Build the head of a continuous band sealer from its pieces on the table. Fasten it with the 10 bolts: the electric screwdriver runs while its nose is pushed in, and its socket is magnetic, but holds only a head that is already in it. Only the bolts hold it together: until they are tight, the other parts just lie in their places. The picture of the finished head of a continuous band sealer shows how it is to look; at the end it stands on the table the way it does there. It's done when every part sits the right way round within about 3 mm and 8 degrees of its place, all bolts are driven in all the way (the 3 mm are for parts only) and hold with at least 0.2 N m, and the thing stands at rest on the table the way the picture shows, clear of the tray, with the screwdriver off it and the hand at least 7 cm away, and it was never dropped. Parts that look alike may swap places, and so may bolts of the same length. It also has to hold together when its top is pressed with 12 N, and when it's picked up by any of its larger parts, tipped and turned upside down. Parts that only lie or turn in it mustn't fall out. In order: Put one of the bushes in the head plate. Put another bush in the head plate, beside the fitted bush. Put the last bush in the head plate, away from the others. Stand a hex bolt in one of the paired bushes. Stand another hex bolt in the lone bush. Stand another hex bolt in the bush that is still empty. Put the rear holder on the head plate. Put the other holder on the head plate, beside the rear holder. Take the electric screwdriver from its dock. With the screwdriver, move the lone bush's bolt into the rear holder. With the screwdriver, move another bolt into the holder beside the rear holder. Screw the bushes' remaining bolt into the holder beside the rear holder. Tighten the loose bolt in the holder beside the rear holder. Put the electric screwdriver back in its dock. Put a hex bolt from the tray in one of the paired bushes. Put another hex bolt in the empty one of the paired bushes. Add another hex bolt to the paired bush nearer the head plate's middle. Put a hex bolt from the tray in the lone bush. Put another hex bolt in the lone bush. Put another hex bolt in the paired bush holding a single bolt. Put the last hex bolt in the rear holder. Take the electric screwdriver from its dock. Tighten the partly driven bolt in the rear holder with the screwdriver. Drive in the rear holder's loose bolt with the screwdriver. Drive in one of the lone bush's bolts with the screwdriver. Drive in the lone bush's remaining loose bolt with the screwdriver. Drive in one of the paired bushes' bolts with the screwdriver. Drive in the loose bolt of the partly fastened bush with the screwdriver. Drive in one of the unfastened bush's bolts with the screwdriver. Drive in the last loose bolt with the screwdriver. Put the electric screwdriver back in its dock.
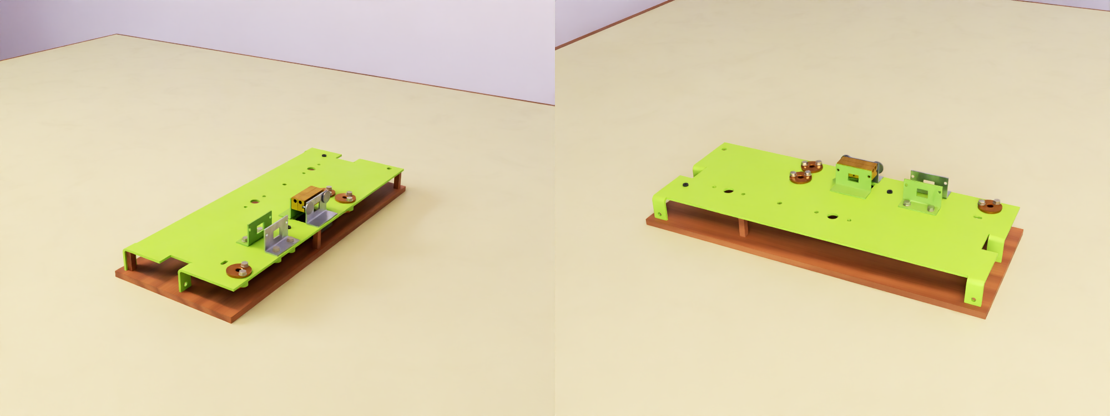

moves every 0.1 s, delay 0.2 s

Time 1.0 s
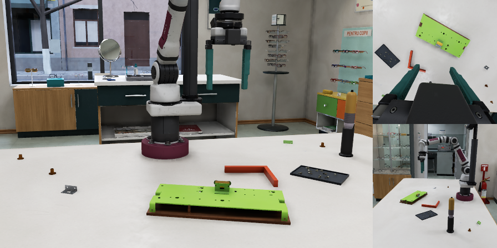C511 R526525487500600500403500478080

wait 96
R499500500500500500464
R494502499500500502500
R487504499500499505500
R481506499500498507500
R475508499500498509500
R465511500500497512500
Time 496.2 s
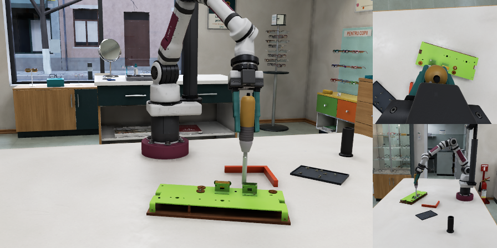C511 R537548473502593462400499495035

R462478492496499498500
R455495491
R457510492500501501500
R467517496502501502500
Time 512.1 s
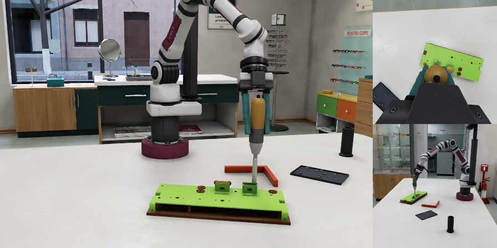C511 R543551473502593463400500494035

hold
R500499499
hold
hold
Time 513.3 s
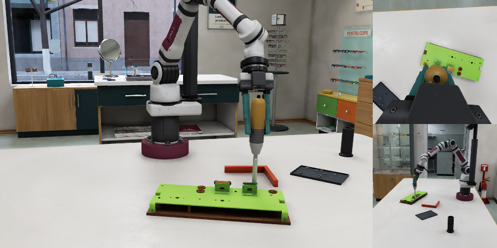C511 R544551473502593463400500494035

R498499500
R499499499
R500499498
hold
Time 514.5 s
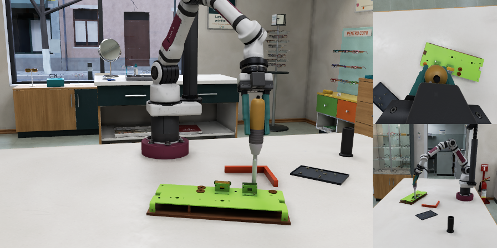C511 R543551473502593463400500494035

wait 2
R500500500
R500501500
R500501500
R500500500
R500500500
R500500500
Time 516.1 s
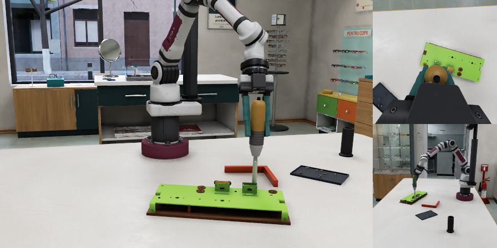C511 R544552473502593462400500494035

R499501501500500500500
R499501500
hold
R499501499
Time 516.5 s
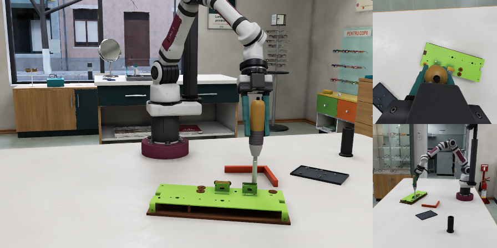C511 R543552473502592462400500494035

R500501499
R501501499
R501501500
R500502501
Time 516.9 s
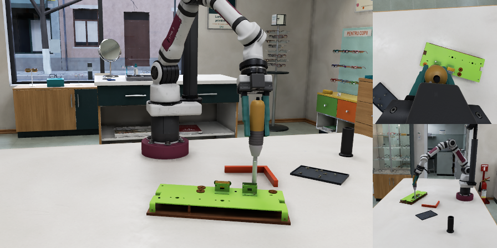C511 R543552472502593463400500494035

R499503501
R499504501
hold
R500503500
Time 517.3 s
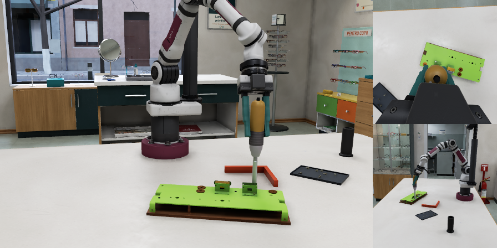C511 R543552473502592462400500494035

hold
R499504500
hold
hold
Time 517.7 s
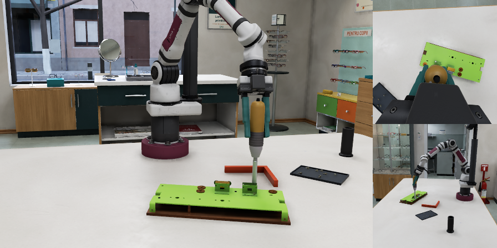C511 R543553473502592462400500494035

R500503500
hold
R500503499
hold
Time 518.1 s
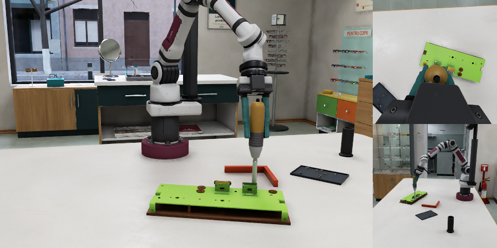C511 R543553473502592462400500494035

hold
R500503500
R500503499
R500504499
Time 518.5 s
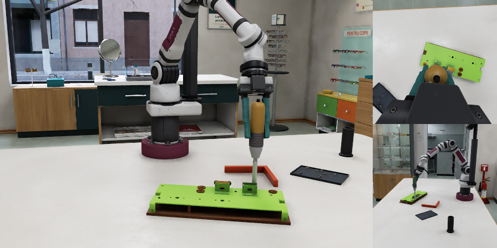C511 R543553473502593462400500494035

hold
hold
R500503500
hold
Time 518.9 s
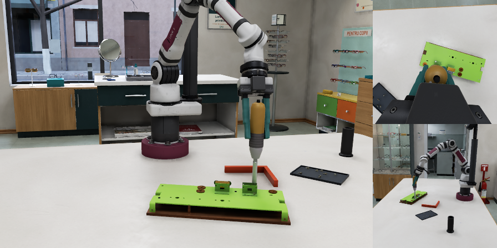C511 R544553472502593463400500494035

hold
R500503500
hold
R500504500
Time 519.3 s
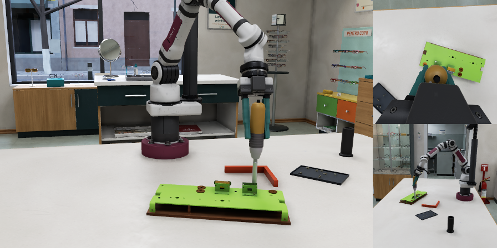C511 R544553473502593462400500494035

hold
hold
hold
hold
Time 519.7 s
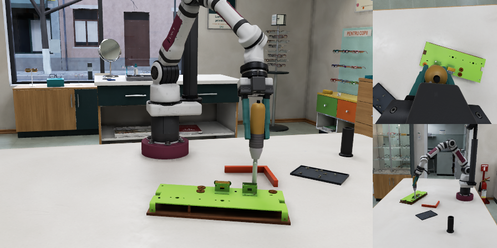C511 R544554473502593462400500493035

hold
hold
hold
hold
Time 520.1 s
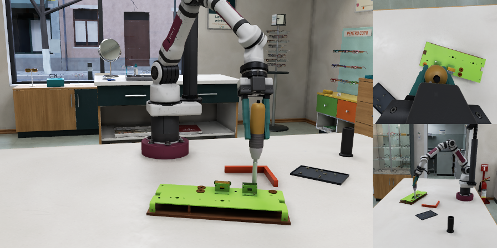C511 R544554473502593462400500494035

hold
hold
hold
hold
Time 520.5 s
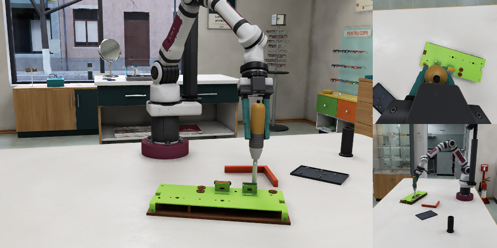C511 R544554473502593462400500494035

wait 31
R500502500
R500501500
R500500500
R500499500
R500497500
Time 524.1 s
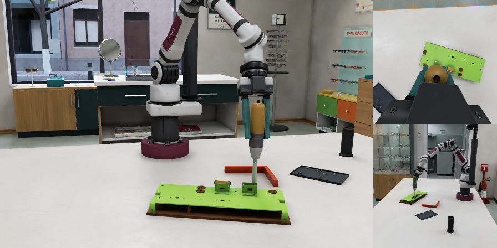C511 R544553473502593462400500494035

R499494500
R496492501
R493489502
R491492502
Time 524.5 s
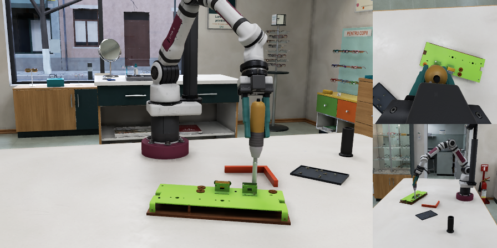C511 R543552473502593463400500494035

R491497501
R493500500
R494501500
R496501500
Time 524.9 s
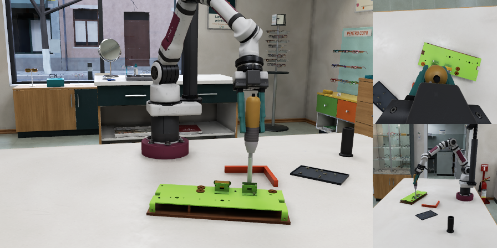C511 R540550473502593462400500494035

R497501500
hold
R499500500
hold
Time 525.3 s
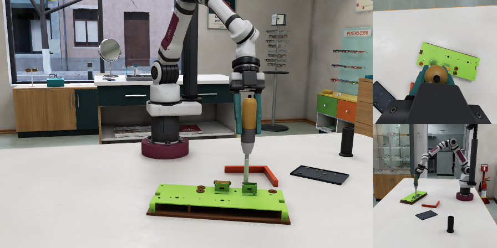C511 R538551473502593463400500494035

hold
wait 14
R499499500
R499500501
hold
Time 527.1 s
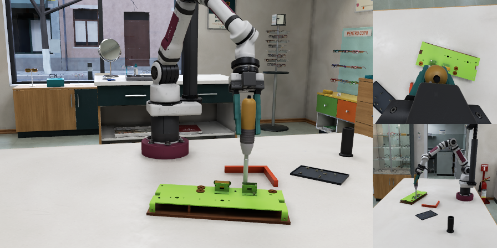C511 R538551473502593463400500494035

R500502501
R500503501
R500503501
R500504501
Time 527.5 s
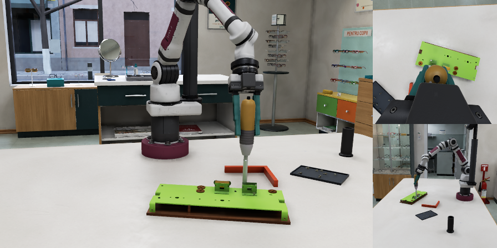C511 R538552474502593462400500494035

R500504501
R500505501
hold
R499504500
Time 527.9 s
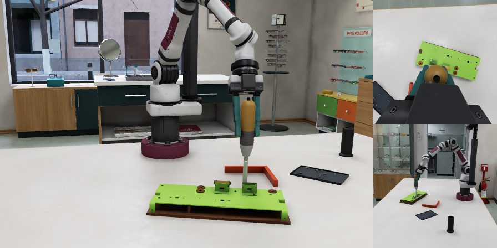C511 R538553474502592462400500494035

hold
hold
R499503499
hold
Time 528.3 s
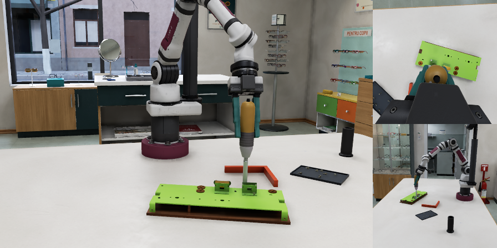C511 R538553474502593462400500494035

hold
R499503500
R500504500
hold
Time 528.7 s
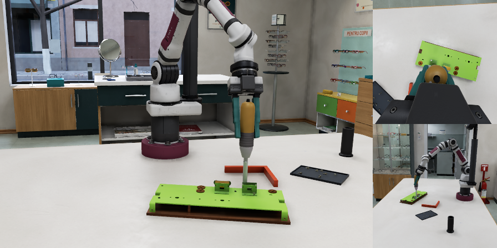C511 R538553474503593462400500494035

hold
hold
hold
hold
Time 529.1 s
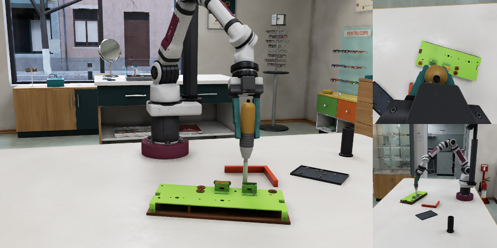C511 R538554474502593462400500494035

hold
hold
hold
hold
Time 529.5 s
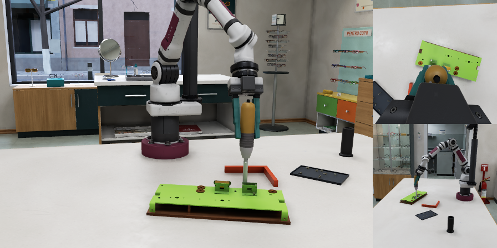C511 R538554474502593462400500494035

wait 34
R500502500
R500500500
R499498500
R499497501
R500493501
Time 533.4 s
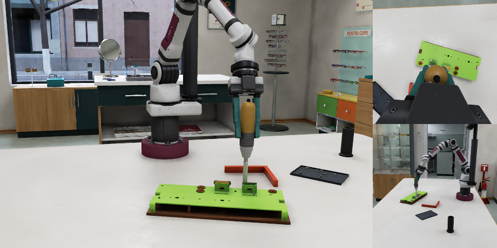C511 R538553474502593462400500494035

R502488502500499501500
R509482506500496501500
R519481511500493500500
R531482518500488500500
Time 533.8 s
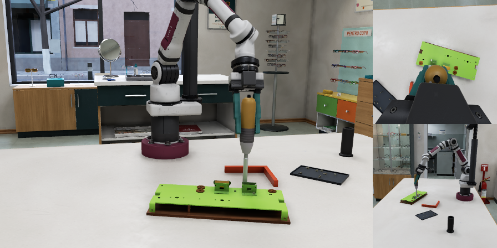C511 R539549475502593462400499492035

R540485523501485500500
R545487527501483500500
R546489529501482500500
R547490531500482500500
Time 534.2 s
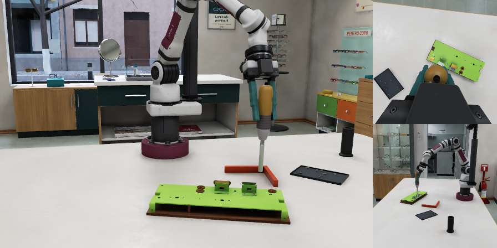C511 R554543484509593464404498473035

R547490532500482500500
R545489532500482500500
R542490533501483500500
R540490533501483499500
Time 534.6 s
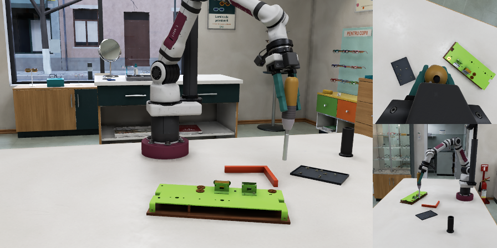C511 R573539497516593467414497449035

R540490534500483499500
R539491536500483499500
R539491538500483499500
R538492540501483499500
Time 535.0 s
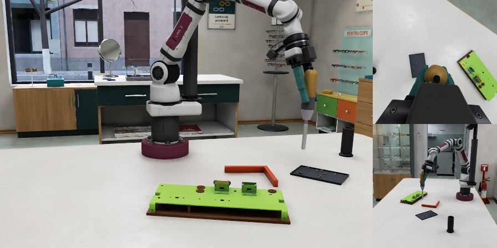C511 R590535511523593472428497431035

R537494541501483499500
R537495542500483498500
R537495542500483498500
R535494541500484498500
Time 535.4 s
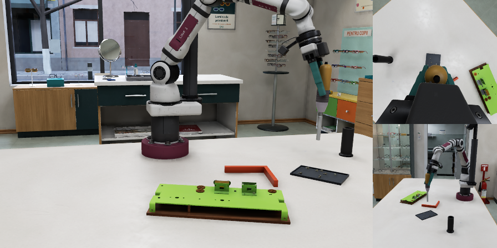C511 R605532528530593479447498415035

R534493540500484497500
R534492541500484497500
R534492543500484497500
R534494545500484497500
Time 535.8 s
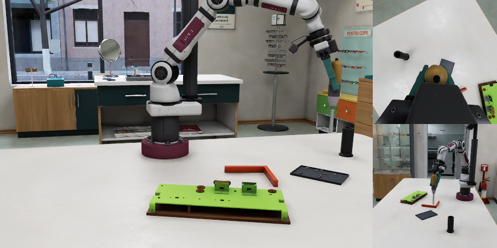C511 R619530544536592486467498406035

R534496546500484496500
R531497546500485496500
R528497544500486496500
R522497537500488496500
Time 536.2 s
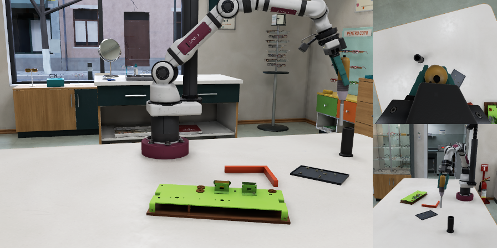C511 R632529561541591493486499401035

R516497528500490497500
R511497519501493497500
R508499514501496498500
R506499509500497499500
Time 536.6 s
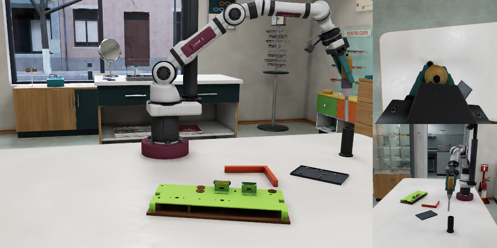C511 R640528576546589500503499400035

R505499505
R503503503
R503507501
R503512500500500501500
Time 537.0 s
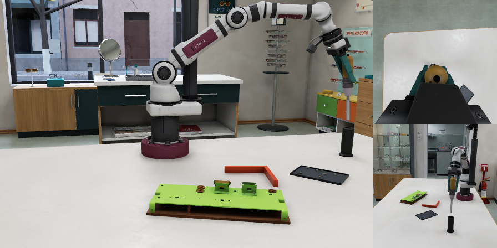C511 R642528578546589501505499400035

R503516500
R503518501500500502500
R503519502500500502500
R503520501500499502500
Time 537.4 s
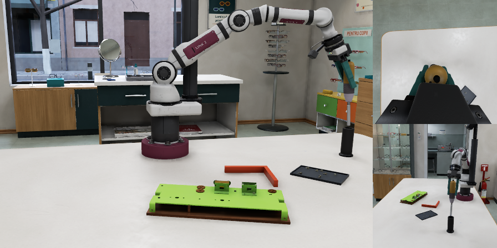C511 R644535579545590501505499400035

R503520499500499502500
R504519498500500502500
R504520499500501502500
R503520500500500502500
